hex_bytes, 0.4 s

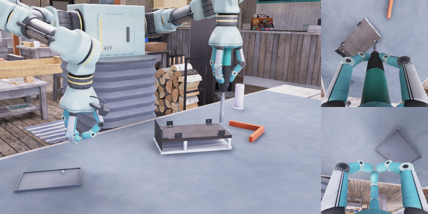R -210 302 782, -11 98 13, -92 -5 -38, 11, tips 0 -13 132, 12 6 132, -12 6 132. L 188 164 936, 1 100 1, 100 -1 -1, 21, tips 0 19 145, 15 -9 145, -17 -9 146. Base. Camera 389, 0 26 96, 100 -1 0

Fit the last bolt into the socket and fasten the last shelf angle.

84C94F9A87C47C88C7EBE800800800800800800800800800800800800800800800F43800800800800800800800800800800800800
